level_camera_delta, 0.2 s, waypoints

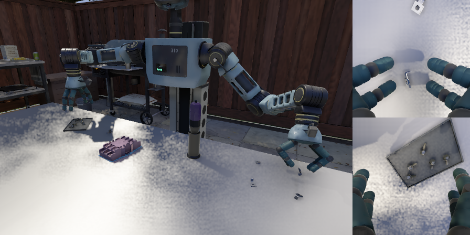R -462 284 954, 0 100 0, -34 0 -94, 112, tips 19 -66 131, 19 66 131, -19 66 131, -19 -66 131. L 366 354 524, -16 91 -38, -93 0 38, 38, tips 19 26 111, 19 -28 113, -19 -28 113, -19 28 113. Base. Camera 375, 0 34 94, 100 -1 0

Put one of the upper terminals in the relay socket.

R500500500t500500500i500500500m500500500r500500500 L496511501500500500491t500497499i500506496m500506496r500495496 B500500500
